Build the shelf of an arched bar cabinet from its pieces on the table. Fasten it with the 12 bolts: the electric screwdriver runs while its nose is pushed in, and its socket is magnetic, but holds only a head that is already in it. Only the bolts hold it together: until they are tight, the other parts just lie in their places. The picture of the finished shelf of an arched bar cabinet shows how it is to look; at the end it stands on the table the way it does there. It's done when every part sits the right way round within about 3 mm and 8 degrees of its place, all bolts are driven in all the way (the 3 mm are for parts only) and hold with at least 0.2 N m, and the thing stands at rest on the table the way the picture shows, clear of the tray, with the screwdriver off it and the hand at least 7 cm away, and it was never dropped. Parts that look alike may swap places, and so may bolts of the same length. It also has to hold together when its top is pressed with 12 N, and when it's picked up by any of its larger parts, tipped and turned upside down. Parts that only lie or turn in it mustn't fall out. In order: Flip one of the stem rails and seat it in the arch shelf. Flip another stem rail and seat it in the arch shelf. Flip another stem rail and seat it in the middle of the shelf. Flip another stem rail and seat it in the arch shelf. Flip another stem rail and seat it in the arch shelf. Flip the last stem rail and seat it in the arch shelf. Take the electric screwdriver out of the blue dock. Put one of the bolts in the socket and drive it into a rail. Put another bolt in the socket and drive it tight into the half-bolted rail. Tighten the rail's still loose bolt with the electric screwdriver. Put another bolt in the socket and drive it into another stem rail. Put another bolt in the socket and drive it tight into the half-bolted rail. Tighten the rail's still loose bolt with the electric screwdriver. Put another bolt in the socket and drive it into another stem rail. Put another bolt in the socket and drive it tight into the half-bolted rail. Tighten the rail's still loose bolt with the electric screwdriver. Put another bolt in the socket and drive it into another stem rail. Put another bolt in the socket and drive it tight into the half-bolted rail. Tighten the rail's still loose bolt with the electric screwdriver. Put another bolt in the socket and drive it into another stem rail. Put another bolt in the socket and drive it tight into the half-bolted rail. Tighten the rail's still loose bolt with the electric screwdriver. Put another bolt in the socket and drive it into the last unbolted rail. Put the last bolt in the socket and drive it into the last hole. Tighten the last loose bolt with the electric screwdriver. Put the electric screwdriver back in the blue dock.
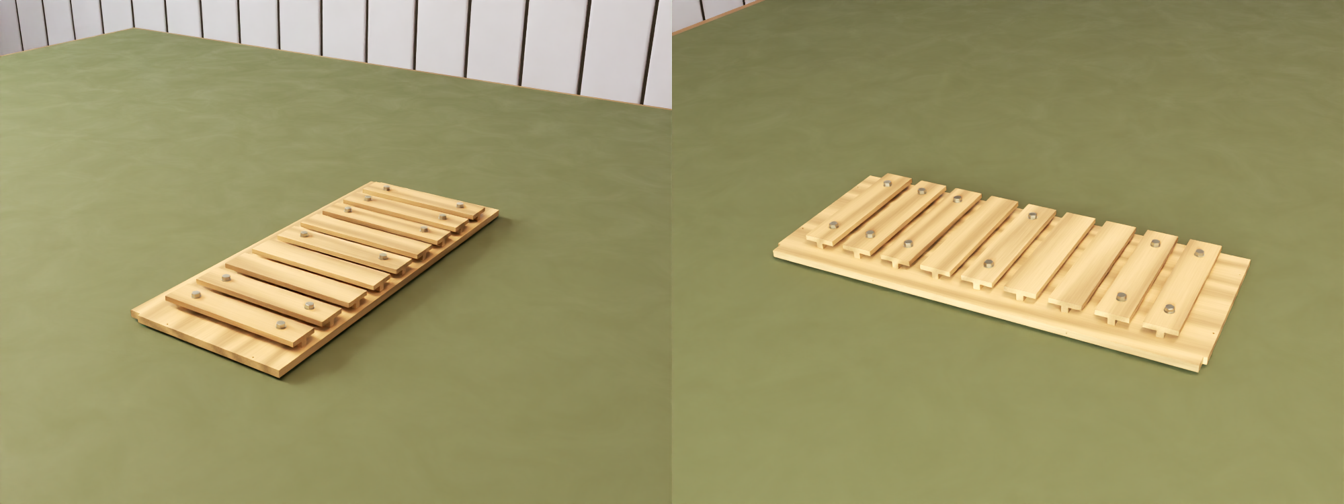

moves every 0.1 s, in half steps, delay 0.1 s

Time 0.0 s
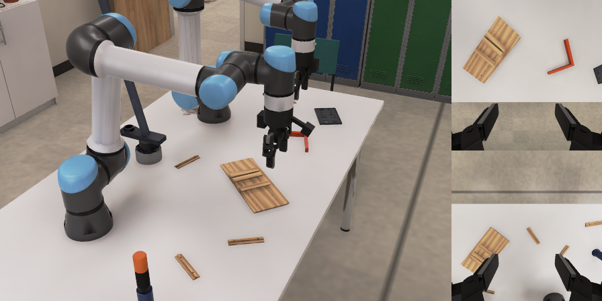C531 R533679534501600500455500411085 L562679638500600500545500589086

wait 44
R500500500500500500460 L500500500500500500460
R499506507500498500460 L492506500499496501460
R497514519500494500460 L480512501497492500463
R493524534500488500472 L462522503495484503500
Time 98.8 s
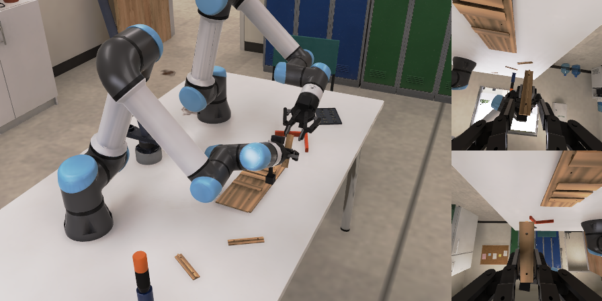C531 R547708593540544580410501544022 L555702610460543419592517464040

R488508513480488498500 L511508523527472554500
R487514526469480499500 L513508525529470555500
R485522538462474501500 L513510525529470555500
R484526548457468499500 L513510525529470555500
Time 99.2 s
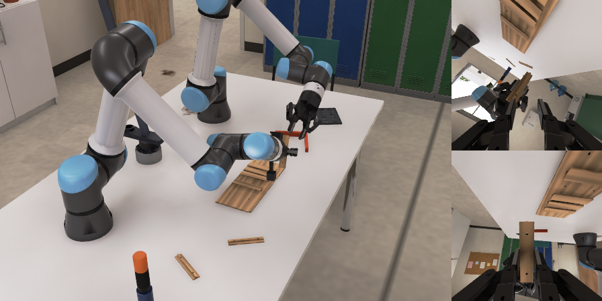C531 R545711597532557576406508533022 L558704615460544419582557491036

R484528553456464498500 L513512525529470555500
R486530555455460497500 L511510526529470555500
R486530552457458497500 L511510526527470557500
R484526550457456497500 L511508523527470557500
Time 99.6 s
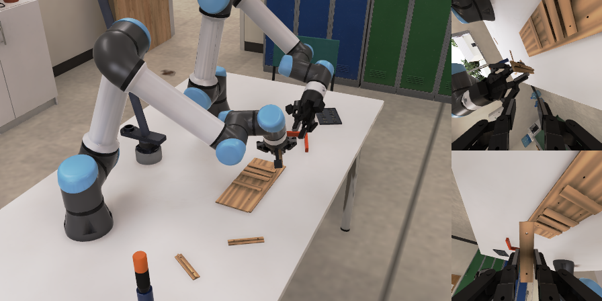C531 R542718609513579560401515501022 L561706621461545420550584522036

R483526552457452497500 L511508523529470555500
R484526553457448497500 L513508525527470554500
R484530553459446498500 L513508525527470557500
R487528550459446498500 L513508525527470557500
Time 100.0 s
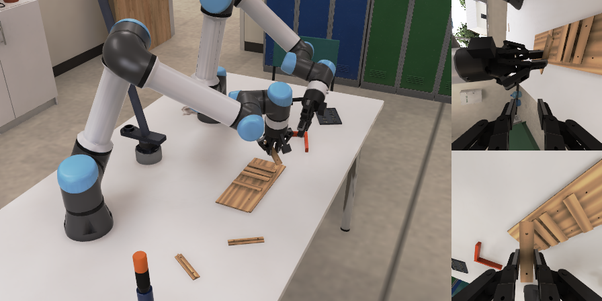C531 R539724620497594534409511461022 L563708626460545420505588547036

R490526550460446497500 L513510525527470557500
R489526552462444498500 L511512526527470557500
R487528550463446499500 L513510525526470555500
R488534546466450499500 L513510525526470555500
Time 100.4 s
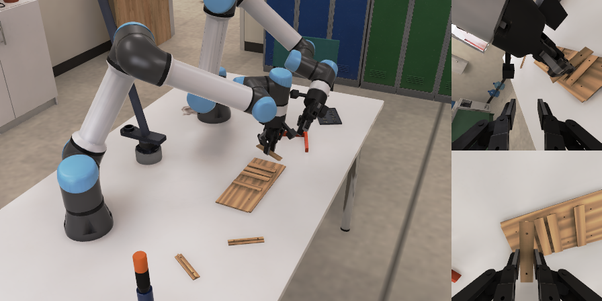C531 R536730631490599503433496426022 L566710632460545420458568560036

R492538536474460499500 L513510525526472555500
R494540524483474501500 L513510525527472557500
R498534514490486499500 L514508523526472555500
R500526506496494499500 L513508522521474548500
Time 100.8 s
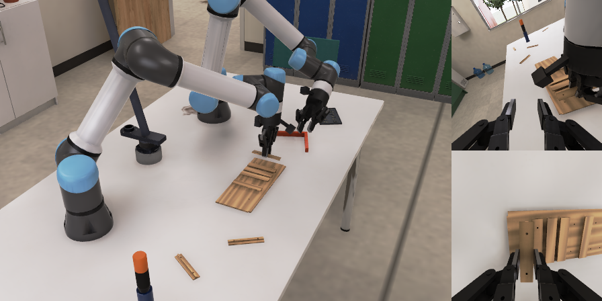C531 R535738638491598483454481413022 L569712637459544420423530556036

R500518503 L508506518518480540500
L505504512514486529500
L502502507509492516500
L500502503
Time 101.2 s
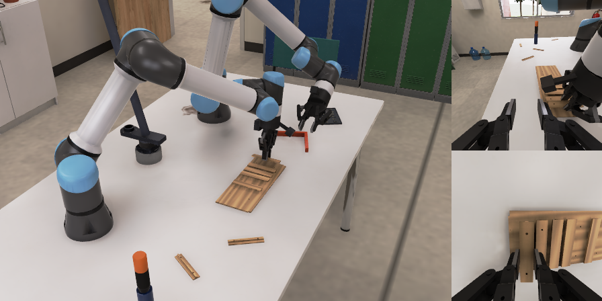C531 R535741638492598482455480413022 L571713641459543420411502546036

hold
L500500500500500500500
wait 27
R499504499
R499510499
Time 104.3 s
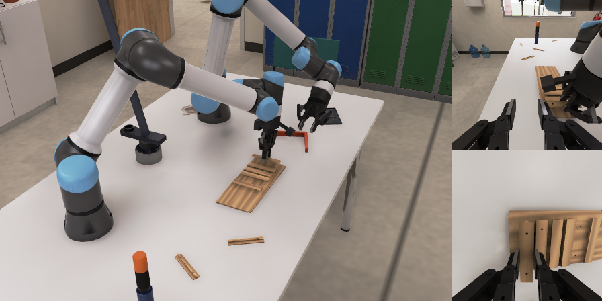C531 R535741638492598482455481413022 L571713641459543420411500546036

R499516499
R499520499
R500518500
R501512501
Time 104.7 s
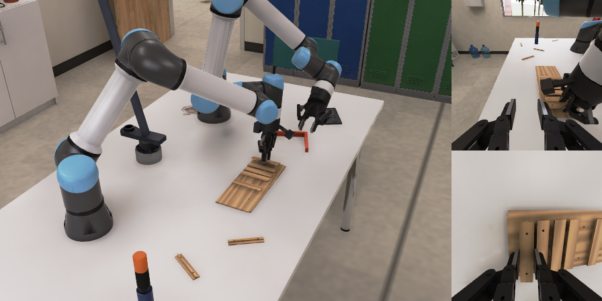C531 R534744638492598482455480413022 L571713641459543420411500546036

R499508501
R499506501
R500504500
R500502500500500500515
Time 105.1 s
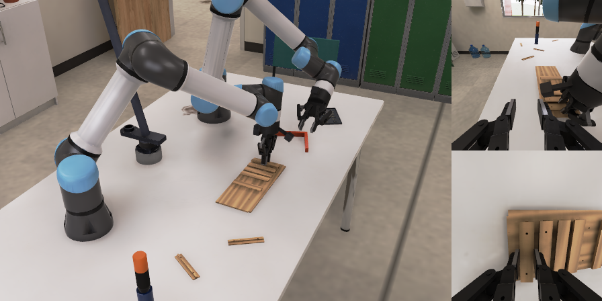C531 R534746638492598482455481413022 L571713641459543420411500546036

R500500500500500500504
hold
hold
hold
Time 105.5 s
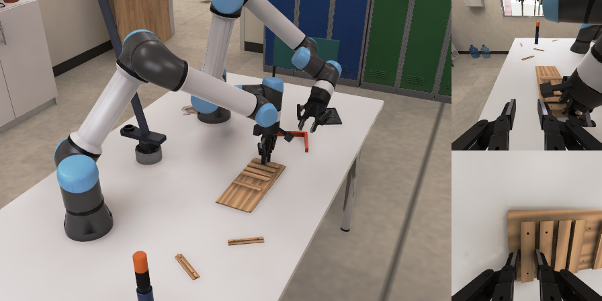C531 R534746638492598482455481413026 L571713641459543420411500546036

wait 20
R500496500
R500492500
R500484497
R500474494
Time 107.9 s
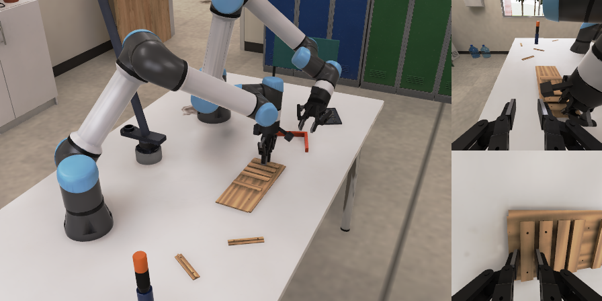C531 R534745638492598482455481413026 L571713641459543420411500546036

R499464483499498504500
R498460469498494509518
R494468446496490513500
R490480424495488517500
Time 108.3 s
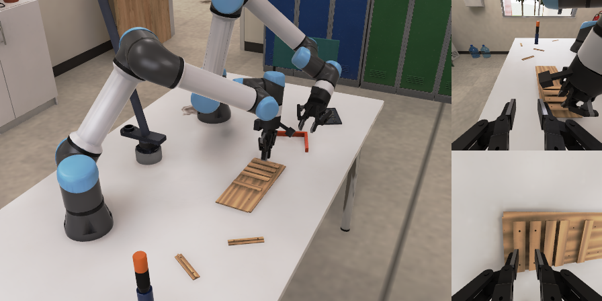C531 R534738635490598481457479412037 L571713641459543420411500546036

R486490407496488523500
R487494400496486526500
R487496397499486526500
R487496400500486527500
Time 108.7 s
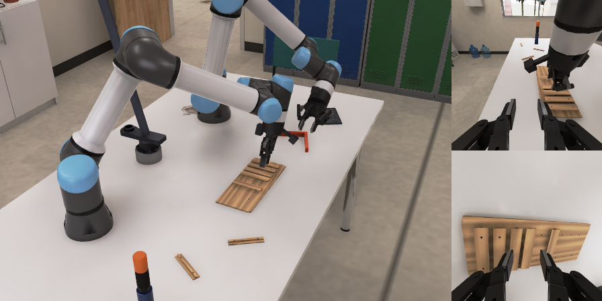C531 R531735616478595477470471409044 L571713641459543420411500546036

R487498400500488527500
R490500397503488527500
R489498396506488529500
R487496397507490528500
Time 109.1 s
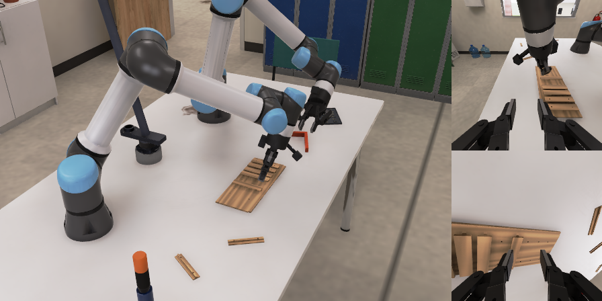C531 R528735594462589476485468406044 L571713641459543420411500546036

R486498399510490528500
R487498397510492528500
R487500397513492528500
R489500399516492527500
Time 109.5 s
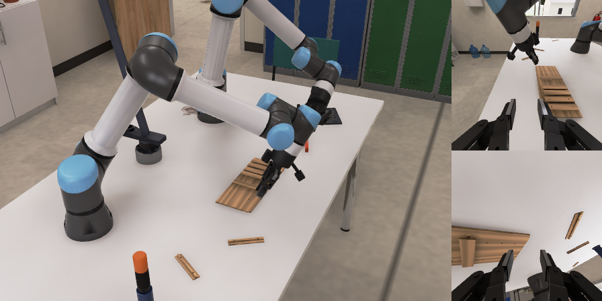C531 R525734572446582479498474403044 L571713641459543420411500546036

R490500400517494526500
R492498401517494526500
R492506410518496524500
R492516423517496520500
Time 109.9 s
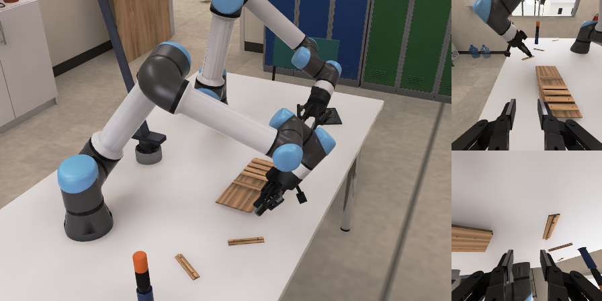C531 R522734550433573486507488401044 L571713641459543420411500546036

R493524442514498515500
R497528462508498509500
R499526480504498504500
R500522494
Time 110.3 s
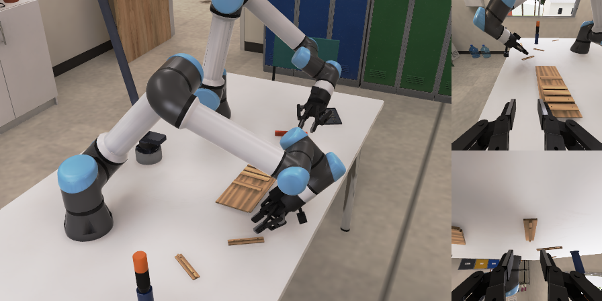C531 R521739537425566493509499400044 L571713641459543420411500546036

R500514500
hold
hold
hold
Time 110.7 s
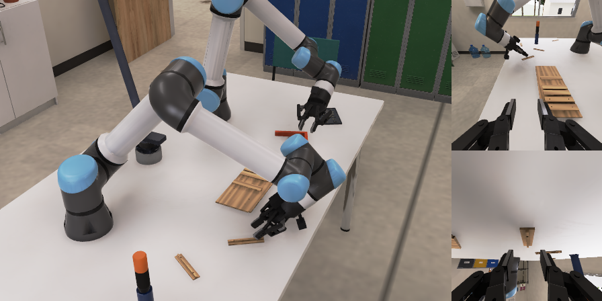C531 R521742536425565493510500400044 L571713641459543420411500546036

hold
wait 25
R500500500500500500486
R500508500
R500518500500496500500
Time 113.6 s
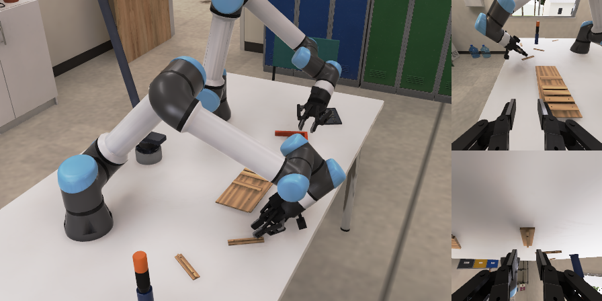C531 R521742536425566493510500400029 L571713641459543420411500546036

R499524499
R500522500
R501516499500498500500
R500512500
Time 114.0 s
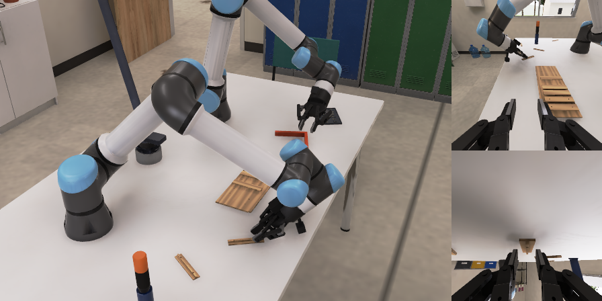C531 R521747536425565491511500401030 L571713641459543420411500546036

hold
hold
R501500501499500499488
hold
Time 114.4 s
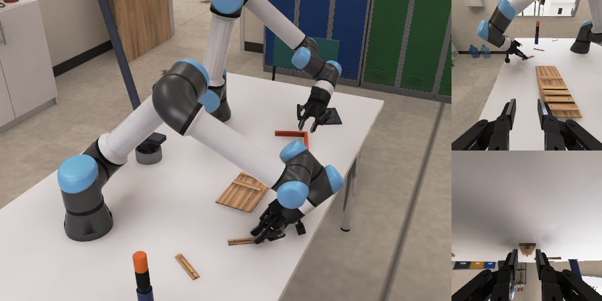C531 R521748536425565491512500401030 L571713641459543420411500546036

R500500500500500500500
hold
hold
R500500500500500500495
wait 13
R500498500 L497500495
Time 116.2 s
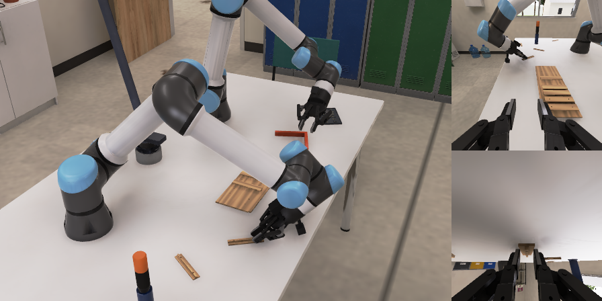C531 R521748536425565490512500401022 L571713641459543420411500546036

R500492500 L492500485
R500480500 L486500471
R501470501501500499500 L478502453501498499500
R503462508505502497500 L468502437
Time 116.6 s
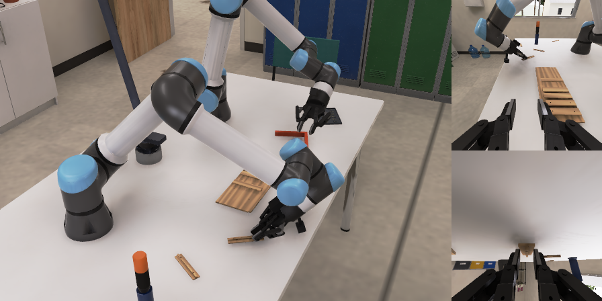C531 R521745536425566490512500401022 L568713636459543420411499546036

R507458517514506491500 L463502427
R511458526520506483500 L460502421
R515460537531508474500 L462502420
R518466546537508468500 L466504427497500500500
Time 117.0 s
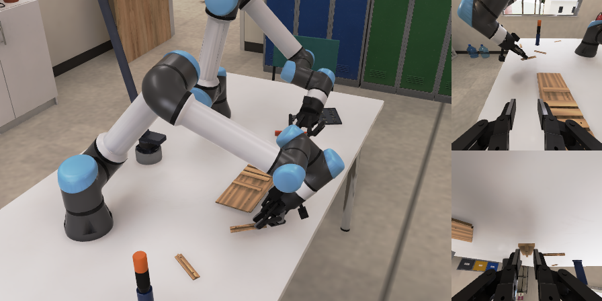C531 R523736540432573500510510401022 L560714620459544420411499546036

R520470550540508461500 L471510439
R523470553542506457500 L479510454
R523468553540502453500 L487508472497498500500
R524468551538500451500 L492506485
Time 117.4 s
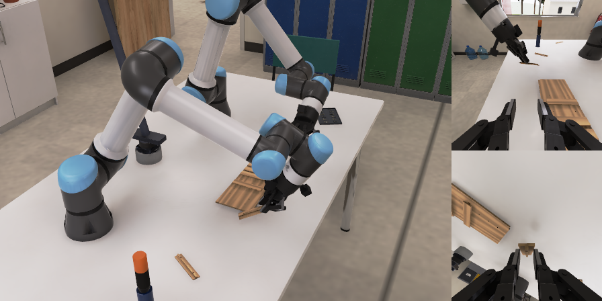C531 R527729551455586525513534407022 L554716608458544420411499546036

R526466552538496448500
R527466554535494446500
R526466555532492443500
R524468557531490442500
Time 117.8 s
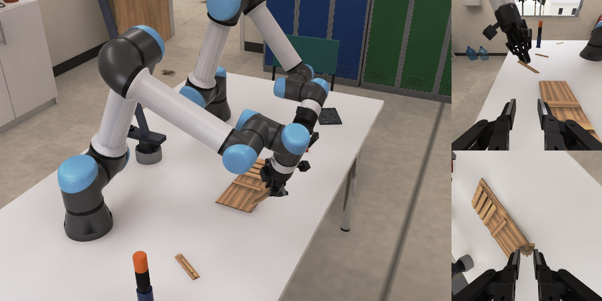C531 R533722563487588547534548419022 L554716607459543420411500546036

R524468554528488442500
R526466552528486439500
R526464552525484436500
R524466554522482436500
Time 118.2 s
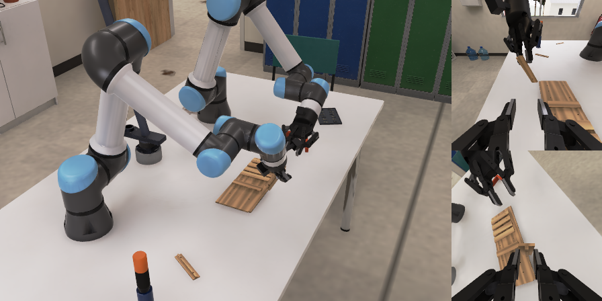C531 R539714574518576563562541433022 L554716607459543420411500545036

R523466553521480435500
R521468551519480437500
R518472546517482445500
R513478536513484455500
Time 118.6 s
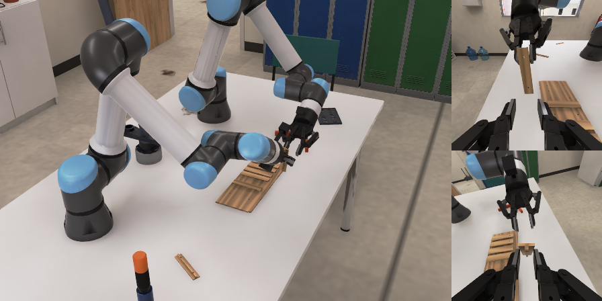C531 R543707586537555575584514448022 L554716607459543420411500545036

R508484524510488468500
R506490514507494480500
hold
hold
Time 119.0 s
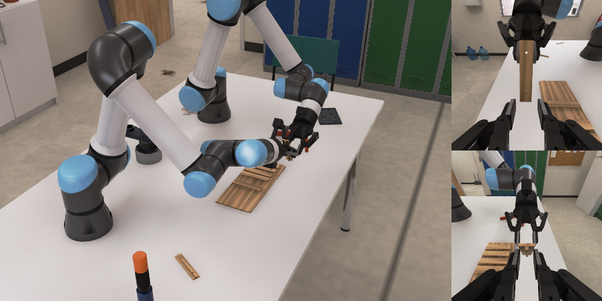C531 R545704590542542580589499454022 L554716607459543420411500545036

hold
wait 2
R499500501
hold
R500500500
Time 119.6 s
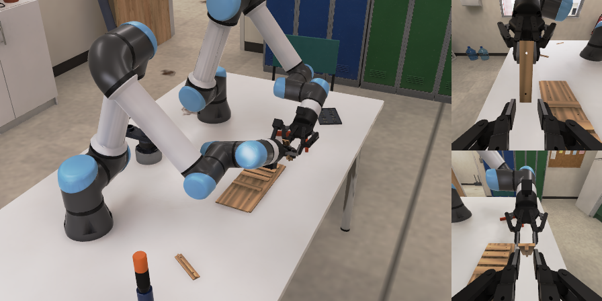C531 R545704590542542581589499454022 L554716607459543420411500545036

hold
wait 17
L500500497500500500494
L497496495
L495488490
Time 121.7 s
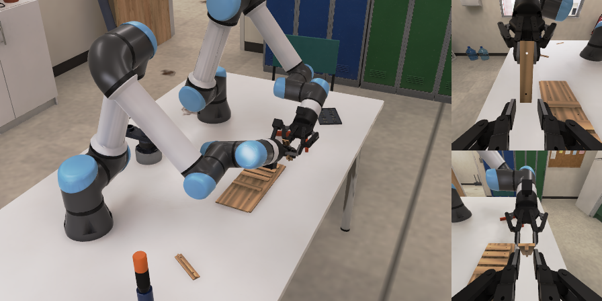C531 R545704590542542581589499454022 L554716607459543420411500545030

L492478485499502499500
L490472478500502497500
L490470475
L490474475499500499500
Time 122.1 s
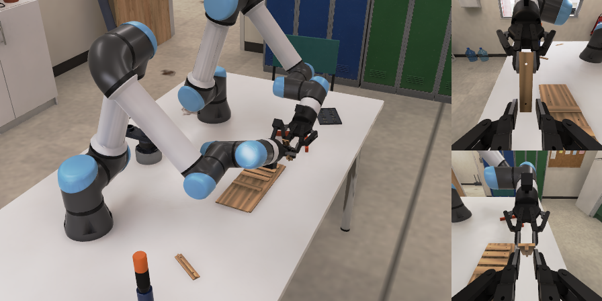C531 R545704590542542581589499454022 L552712604459543420411501546030

L490484481
L494494486
L495500490
L497502495
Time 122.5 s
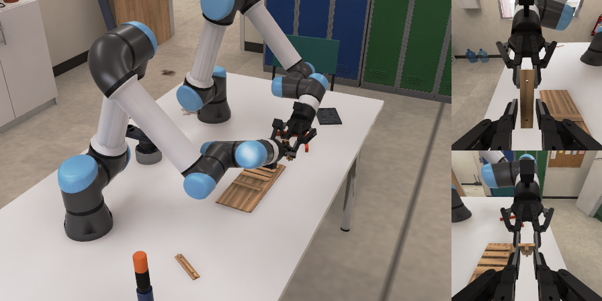C531 R545704590542542581589499454022 L550709599459543420411501546030

hold
hold
hold
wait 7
L500500500500502500488
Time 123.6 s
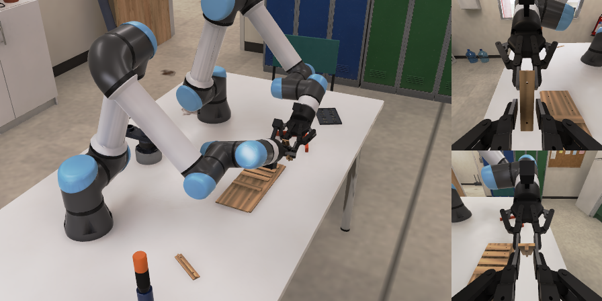C531 R545704590542542581589499454022 L550709599459543420411501546030

hold
hold
R500500500500498500500
L500500500500498500495
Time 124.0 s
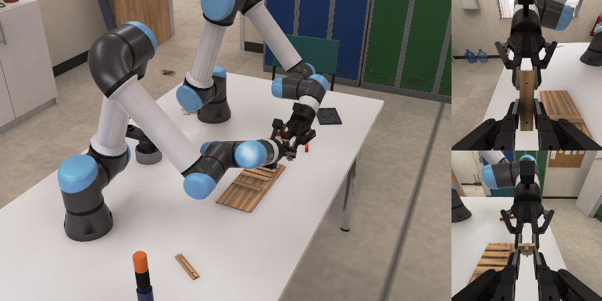C531 R545704590542542581589499454022 L550709599458543420412501547022

hold
hold
hold
hold
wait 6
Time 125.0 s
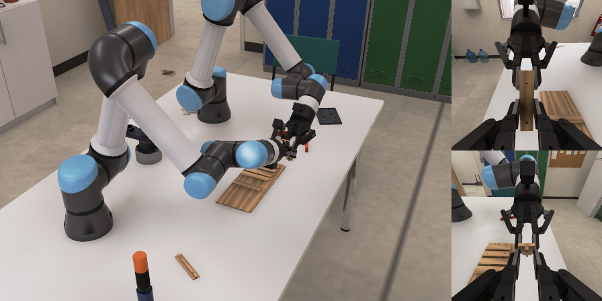C531 R545704590541542581589499455022 L550709599459543420411501546022

R500500500500500500514
R500500500500500500512
hold
hold
hold
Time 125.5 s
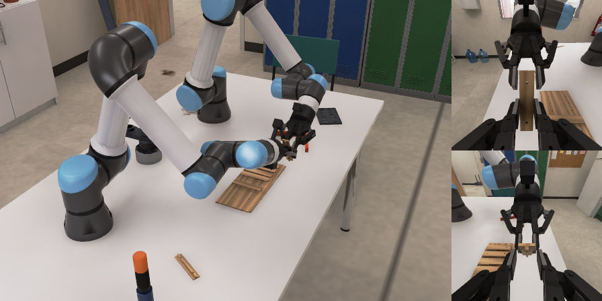C531 R545704590541542581589499455034 L550709599459543420411501546022

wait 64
R499500499 L500500500501502499500
R495496493 L502498504
R491494484499502501500 L500498508503502494500
R483494471499504507500 L495502514505506488500
